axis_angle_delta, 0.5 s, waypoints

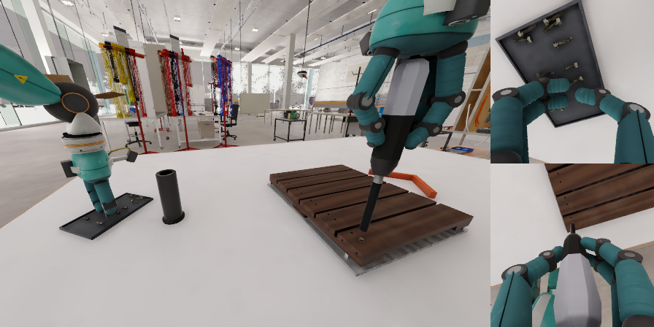R 386 -204 209, 0 -3 -100, 0 -100 3, 18, tips 0 -17 144, 12 19 146, -12 18 146. L 534 282 13, 0 0 -100, -71 -71 0, 6, tips 0 12 129, 12 -11 131, -12 -11 131. Base. Head -4 20. Camera 196 -7 246, 94 -7 -34, -8 -100 0

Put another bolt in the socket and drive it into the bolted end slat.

right position: -0.1 0.0 1.5; rotation: 0.33 0.92 -0.21 0.1; gripper: 0.4; thumb: 0.0 2.7 -1.4; index: 0.0 -2.3 -0.9; middle: 0.0 -2.3 -0.9
left position: 0.0 -0.1 -1.2; rotation: 0.06 -0.07 -1.00 0.2; thumb: 0.0 0.1 0.0; index: 0.0 -0.1 0.0; middle: 0.0 0.0 0.0
head: 0.1 0.0
